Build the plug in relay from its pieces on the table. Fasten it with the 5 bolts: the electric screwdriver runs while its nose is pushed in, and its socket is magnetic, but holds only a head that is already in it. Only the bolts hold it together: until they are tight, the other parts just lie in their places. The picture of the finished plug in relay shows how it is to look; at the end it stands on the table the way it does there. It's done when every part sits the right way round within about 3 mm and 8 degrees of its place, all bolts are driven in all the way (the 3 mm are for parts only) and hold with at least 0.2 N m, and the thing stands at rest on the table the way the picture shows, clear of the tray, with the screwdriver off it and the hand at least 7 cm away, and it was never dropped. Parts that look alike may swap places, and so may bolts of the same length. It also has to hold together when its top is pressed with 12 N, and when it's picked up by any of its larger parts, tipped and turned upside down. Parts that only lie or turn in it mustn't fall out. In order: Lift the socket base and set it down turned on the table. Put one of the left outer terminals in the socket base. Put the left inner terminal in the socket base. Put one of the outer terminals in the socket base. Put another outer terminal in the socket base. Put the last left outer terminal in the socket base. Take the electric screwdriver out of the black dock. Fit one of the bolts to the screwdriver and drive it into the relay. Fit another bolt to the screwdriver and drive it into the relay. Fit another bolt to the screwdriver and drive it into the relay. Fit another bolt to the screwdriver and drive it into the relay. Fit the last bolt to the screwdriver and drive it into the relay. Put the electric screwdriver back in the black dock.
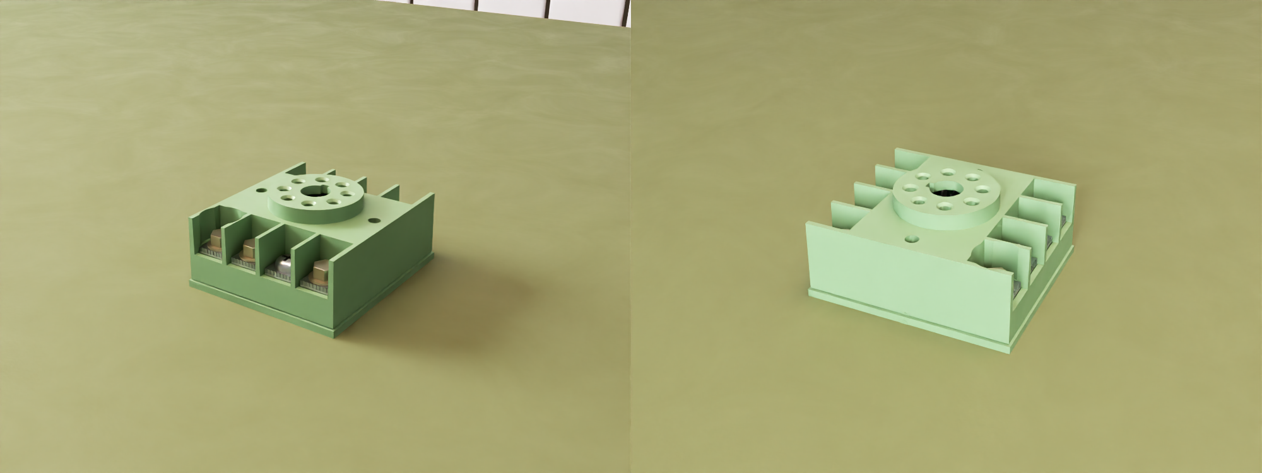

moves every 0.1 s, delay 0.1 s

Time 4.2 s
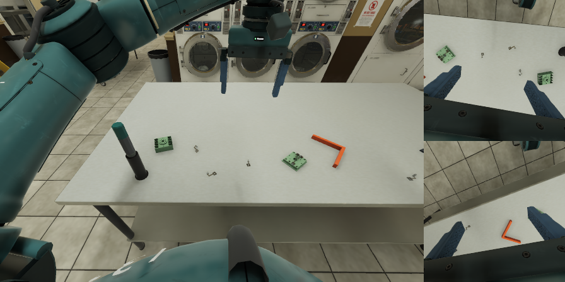C543 R626544295501600500401501515110e627506222 L523545340500600500401500515110e456514314 E509542

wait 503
E499500
E486498
E459495
E425491
E398488
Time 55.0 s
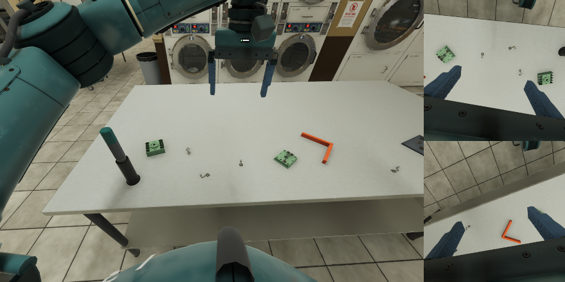C542 R619544307501600500400501506110e628506234 L512546342500600500400500505110e448515310 E503542

E386487
E394488
E419491
hold
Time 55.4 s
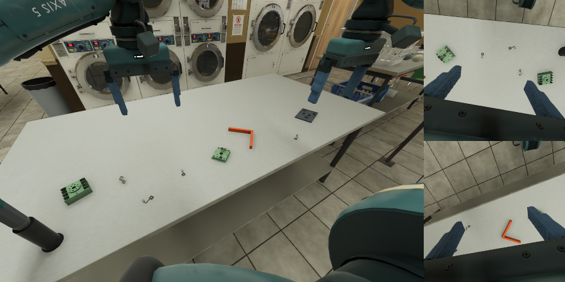C539 R577545348501600500406501465110e614507285 L465547336500600500407500464110e420516281 E479539

hold
hold
hold
hold
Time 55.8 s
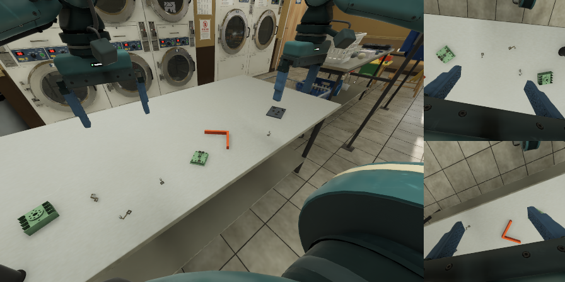C538 R557545358501600500413501450110e604508302 L448547329500600500414500450110e412516267 E470538

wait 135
B500499500
B501496499
B503492498
B505488497
B506485496
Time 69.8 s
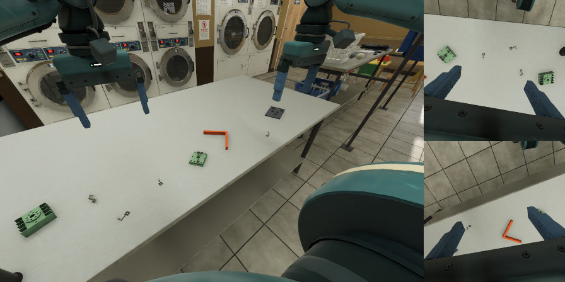C538 R557545358501600500413501450110e604508302 L448547329500600500414500450110e412516267 E470538

B507481496
B509478495
B510475494
B511472493
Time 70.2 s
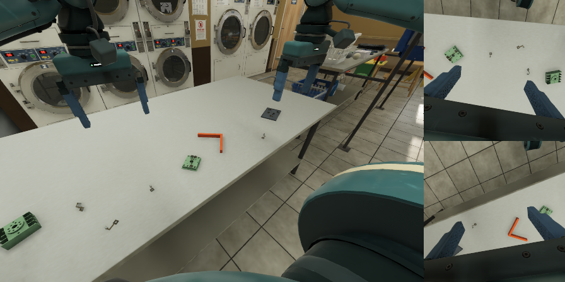C538 R557545358501600500413501450110e604508302 L448547329500600500414500450110e412516267 E470538

B511469493
B512467493
B513465492
B514464491
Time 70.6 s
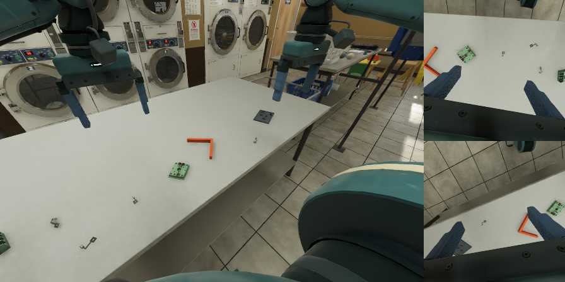C538 R557545358501600500413501450110e604508302 L448547329500600500414500450110e412516267 E470538

B514463491
B514463491
B514462491
B514462491
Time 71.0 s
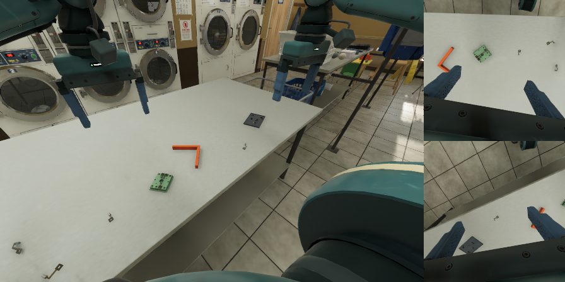C538 R557545358501600500413501450110e604508302 L448547329500600500414500450110e412516267 E470538

B514462492
B514464492
B514465492
B513467492
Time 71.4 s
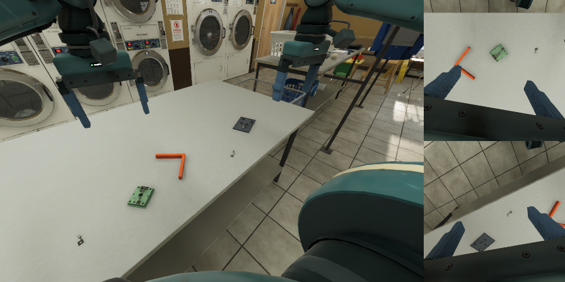C538 R557546358501600500413501450110e604508302 L448547329499600500414500450110e412516267 E470538

B511469492
B510472493
B510474494
B509477495
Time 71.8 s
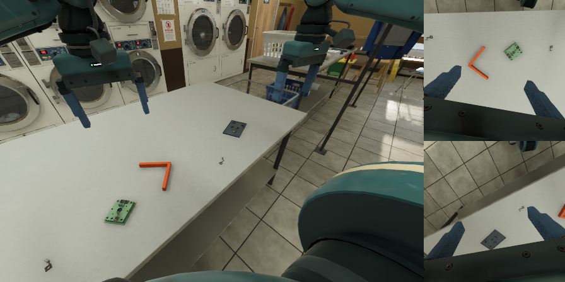C538 R557546358501600500413501450110e604508302 L448547329499600500414500450110e412516267 E470538

B508480495
B506484496
B505487497
B503491498
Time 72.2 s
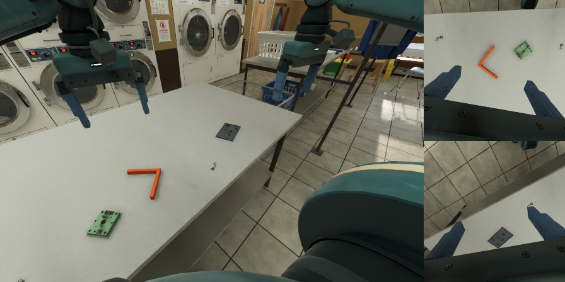C538 R557546358501600500413501450110e604508302 L448547329499600500414500450110e413516268 E470538

B502495499
hold
hold
hold
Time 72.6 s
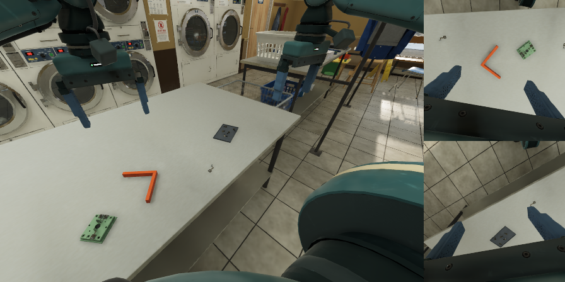C538 R557546358501600500413501450110e604508302 L448547329499600500414500450110e412516267 E470538

hold
hold
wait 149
L499502499
L496507497500499500500e493498495
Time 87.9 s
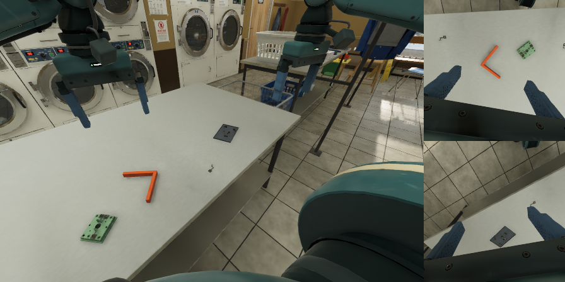C538 R557545358501600500413501450110e604508302 L448547329500600500414500450110e412516267 E470538

L492514494500496500500
L488521491500490500500e481504489
L486527489500484500493
L485527488500479500500
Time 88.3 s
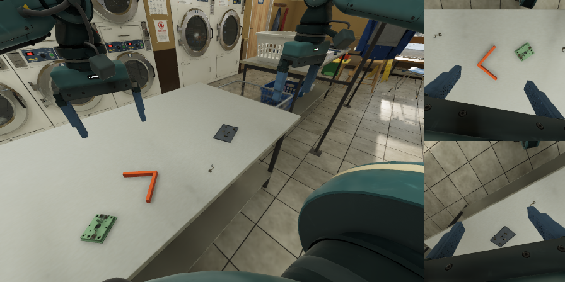C538 R557546358501600500413501450110e604508302 L445553326499600500418500443110e407517264 E470538

L485525489500476500490
L486522490500474500500
L487520490500472499496
L488520490500471500500
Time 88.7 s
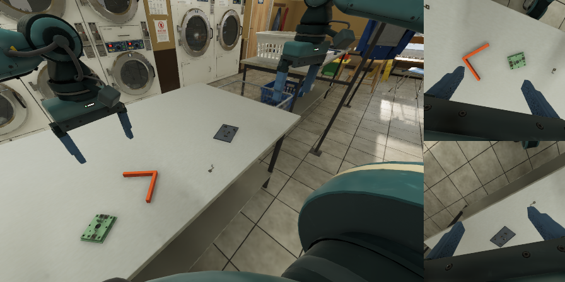C538 R557546358501600500413501450110e604508302 L439564321499600500443500418099e398521259 E470538

L489519490500472500497
L489518491500472500500
L489517492499471500497
L490516493500471500500
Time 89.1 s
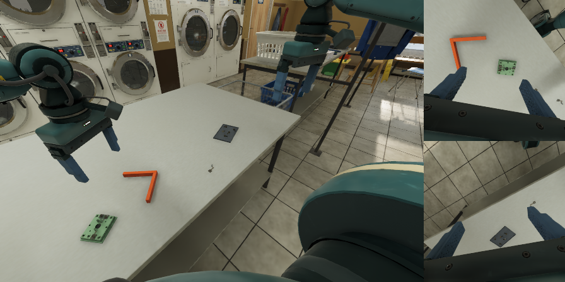C538 R557546358501600500413501450110e604508302 L433573317499600500483500401092e392525254 E470538

L490516492500471500496e491502490
L489516492500470500500
L489516493500471500497
L490518492500471500500
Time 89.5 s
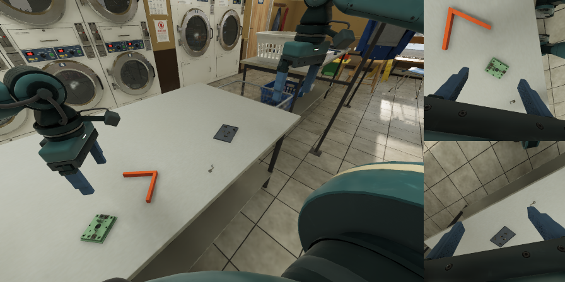C538 R557546358501600500413501450110e604508302 L429580314500600500528500404085e389526250 E470538

L490518492500471500497
L490517492500471500500
L489517493500471500500
L489519493500472500500
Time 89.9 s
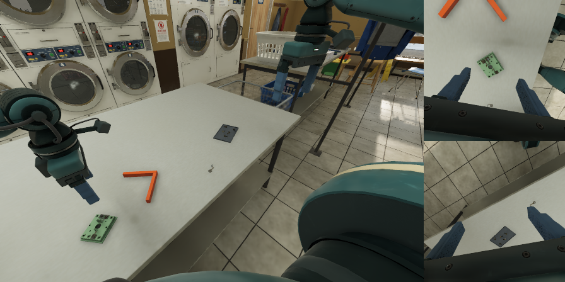C538 R557546358501600500413501450110e604508302 L424588310500600500567500426079e385529246 E470538

L489521492500472500500
L489522492500473500500e494506491
L490525491500475500503
L490530491500477500500
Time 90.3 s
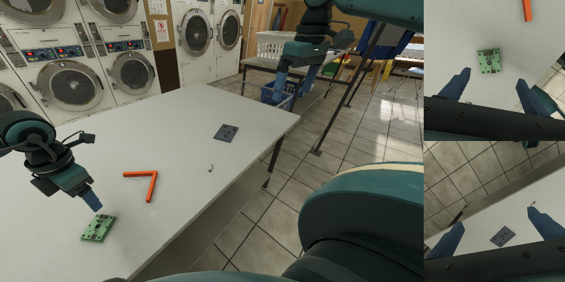C538 R557545358501600500413501450110e604508302 L419597307500600500592500460079e382532242 E470538

L491532492500481500496
L494531494500488500500
L497527497500494500500
L499520500
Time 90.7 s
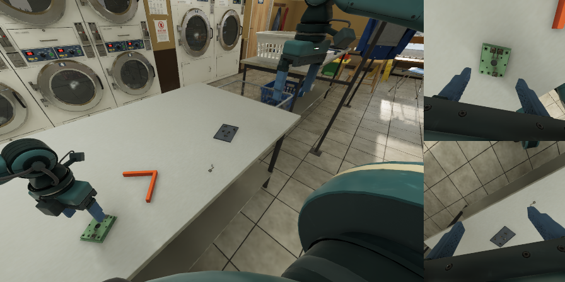C538 R557545358501600500413501450110e604507302 L416610303500600500599500487078e380538240 E470538

L500512501
L500506500
hold
hold
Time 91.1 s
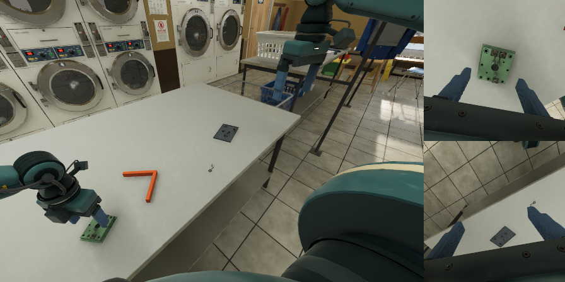C538 R557545358501600500413501450110e604507302 L415616303500600500599500489078e380541240 E470538

hold
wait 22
L500505500
L500512500
L500519500
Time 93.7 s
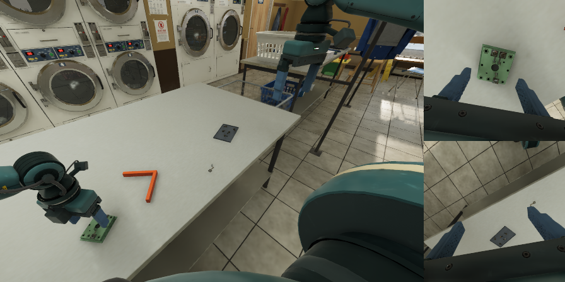C538 R557545358501600500413501450110e604507302 L415617303500600500599500489078e380541240 E470538

L500521500501500499500
L501518499
L500512499
L501507500
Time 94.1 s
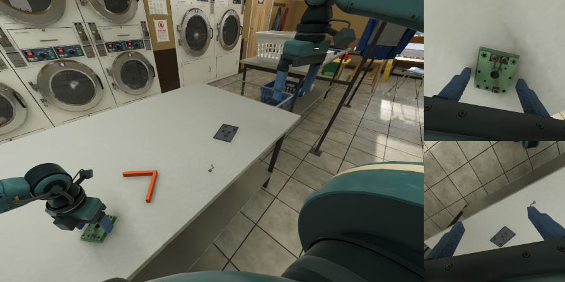C538 R557545358501600500413501450110e604507302 L415625303501600500599499489078e380546241 E470538

Le501498503
Re500499500
Le501499501
hold
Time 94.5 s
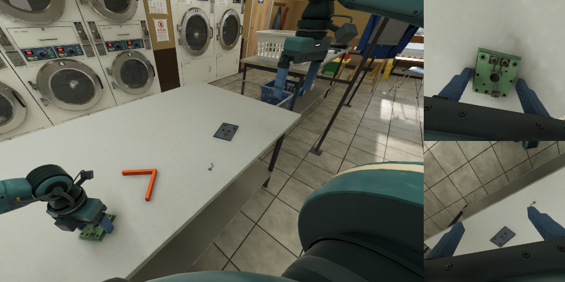C538 R557544358501600500413501450110e603507302 L416626303501600500599499489078e381544242 E470538

L499502499499500500494
L499500501500500500500
hold
L501499500500500500494
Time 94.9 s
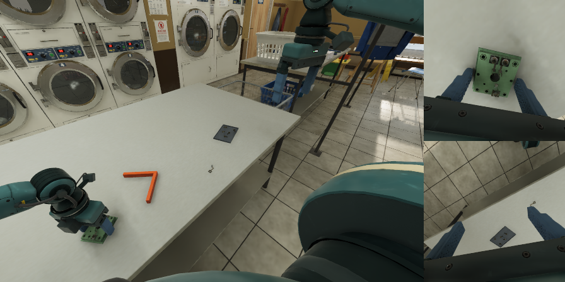C538 R557546358501600500413501450110e604508302 L415629303501600500599499489073e381547242 E470538

hold
L500500500500500500494
hold
L500500500500500500494
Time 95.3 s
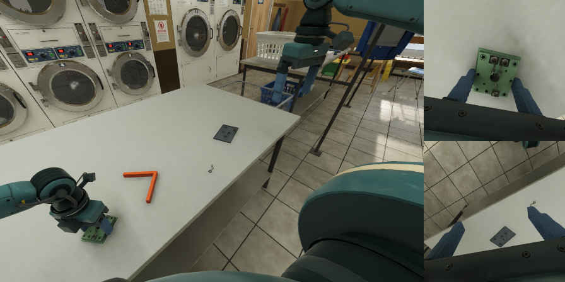C538 R557546358501600500413501450110e604508302 L416628303501600500599499489061e381547242 E470538

hold
hold
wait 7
E507502
E530508
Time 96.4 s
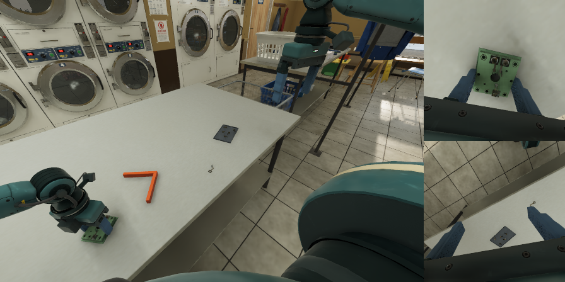C538 R557546358501600500413501450110e604508302 L416628303501600500599499489061e381547242 E470538

E561516
E589523
E599526
E588523
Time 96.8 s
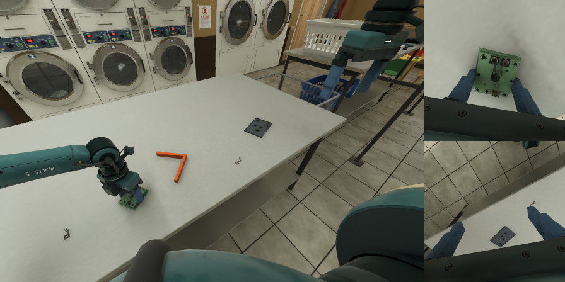C541 R583545344501600500405501469110e617507279 L433627320501600500595499468061e387546267 E482541

E558516
hold
hold
hold
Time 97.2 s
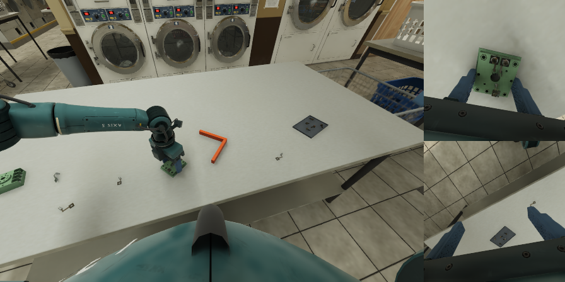C546 R614543314501600500400501500110e627505242 L464625337501600500581499441061e404544301 E500546

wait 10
L500499500
L500492500
L500483500
L500480499500502500500
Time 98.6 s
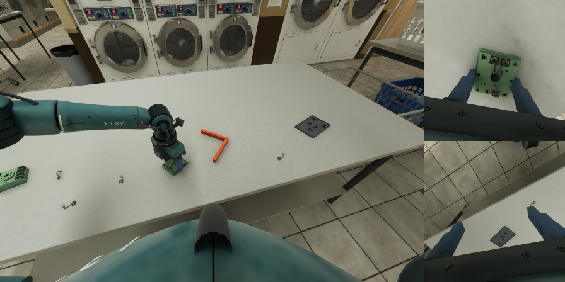C546 R615543314501600500400501500110e627505241 L465624337501600500580499440061e404543301 E500546

L501483496500506500500
L502487492500514500500
L504491487500522500500
L505495486500528500500
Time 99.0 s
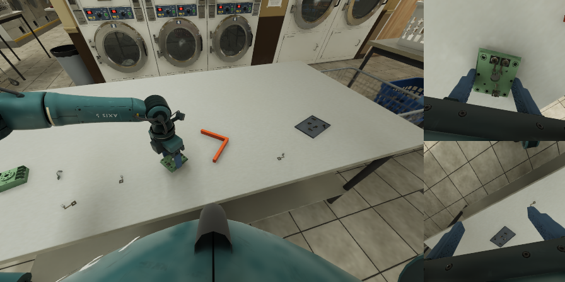C546 R615543314501600500400501500110e627505241 L466617336501600500576499435061e402540300 E500546

L505497486500531500500
L505498486500533500500
L504499487500533500500
L504501488500533500500e501496500
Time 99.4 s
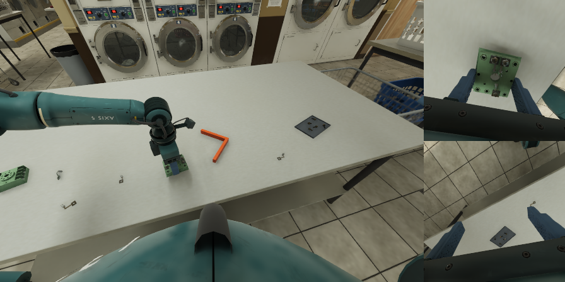C546 R615543314501600500400501500110e627505241 L468615329501600500535500406061e402539300 E500546

L504502488500533500500
L505501487500533500500
L505502486500531500500
L505506486500527500500
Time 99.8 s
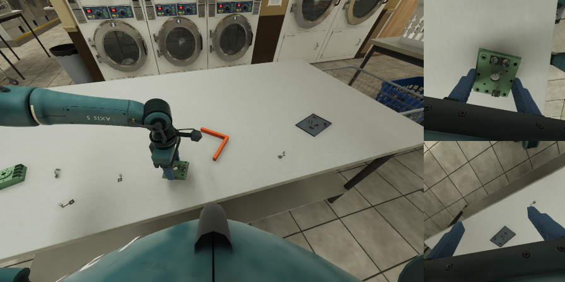C546 R615541314501600500400501501110e626503241 L470613323500600500485500401061e402535300 E500546

L505509488500522500500
L503512492500514500500
L501515495500506500500
L501515498500502500500
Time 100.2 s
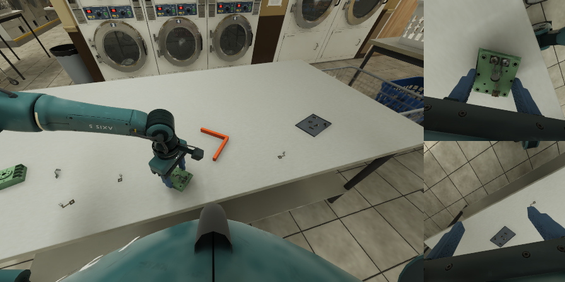C546 R615541314501600500400501500110e627504241 L472617318500600500453500412061e403538301 E500546

L501512500
L500506500
hold
L500500500
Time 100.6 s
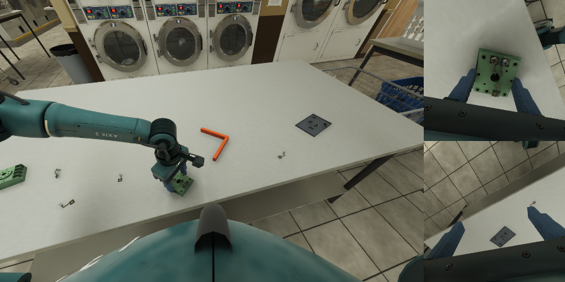C546 R615541314501600500400501500110e627504241 L472622318500600500451500413061e404540301 E500546

hold
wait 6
L500502500
L499504500499500501500
L499503500
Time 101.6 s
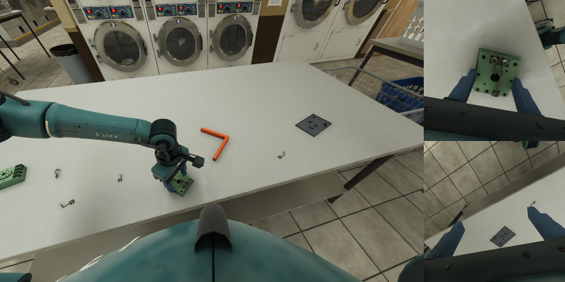C546 R615541314501600500400501500110e627504241 L472622318500600500451500413061e404541301 E500546

L500501500
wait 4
L500501500500500500518
hold
hold
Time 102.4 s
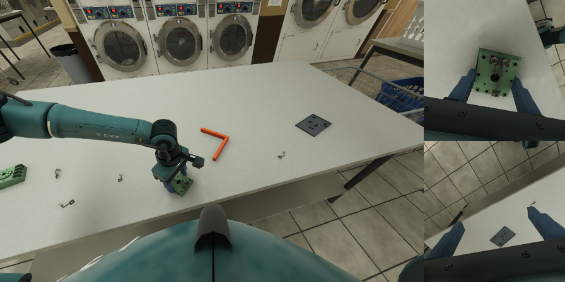C546 R615541314501600500400501500110e627504241 L472623318499600499451499413061e404541301 E500546

hold
hold
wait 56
L500499500
L500493500
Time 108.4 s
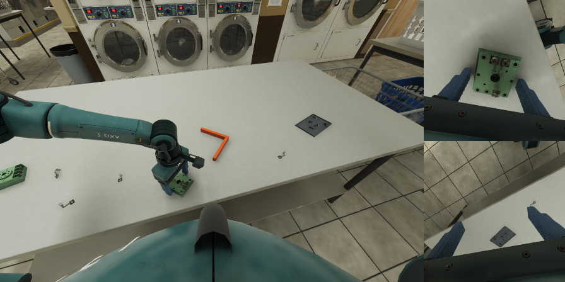C546 R615541314501600500400501500110e627504241 L472623318499600499451499413079e404541301 E500546

L500485501
L499477501
L496472500500499500497
L487472497500493500507
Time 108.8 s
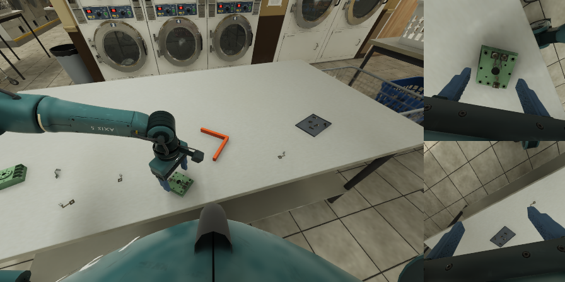C546 R615541314501600500400501500110e627504241 L472615318499600499452499413079e403538301 E500546

L477476494500487500490
L471481493500481500500
L470487493500476500490
L472492493500474501500
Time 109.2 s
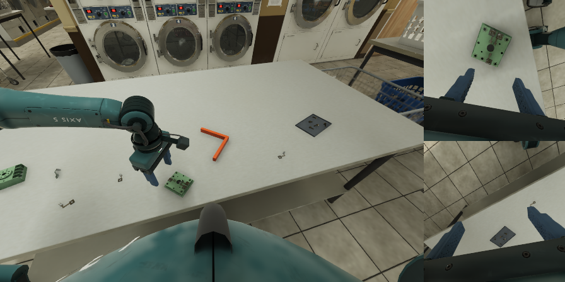C546 R615541314501600500400501500110e627504241 L461605316500600500473500404063e394533294 E500546

L474494493500473501494e481496479
L476495494500472500500
L478496495500472500495
L478497495499471500500
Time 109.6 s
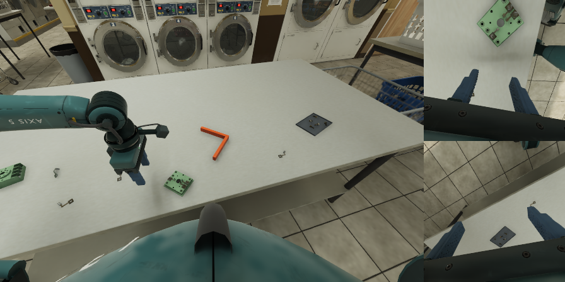C546 R615540314501600500400501500110e626503242 L451602313500600500509500400054e384531284 E500546

L478498494500471500494
L478498494500471500500e486499479
L478498495500471501495
L478498496500470501500
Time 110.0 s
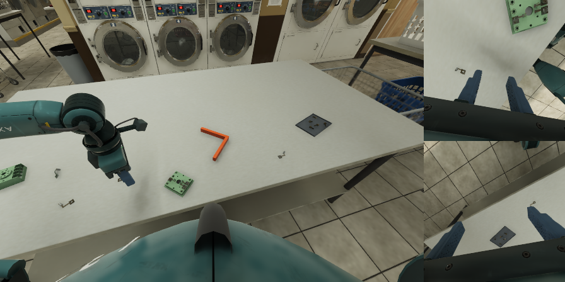C546 R615541314501600500400501500110e626504242 L440602310500600500556500417039e377533274 E500546

L479499495500470500495
L480498495500470500500
L479499495500470500495
L479501496500471500500
